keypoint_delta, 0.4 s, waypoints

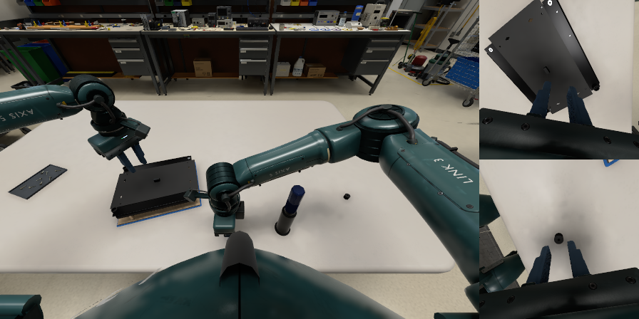R -34 477 206, 0 100 0, 0 0 100, 28. L -299 358 339, 0 100 0, -49 0 -87, 28. Base. Head 0 45. Camera 1289, 0 71 71, 100 0 0

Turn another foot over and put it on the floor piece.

R496529501500499499500499499 B500500500 E501500
